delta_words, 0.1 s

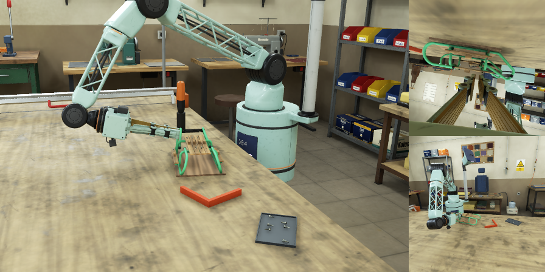R -107 439 1441, 96 22 16, -16 1 99, 11. Base. Camera 547, 0 30 95, 100 -1 0

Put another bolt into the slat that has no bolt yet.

R right 15 up 20 near 23 tipnear 1 ccw 9 tipleft 3 B500500500
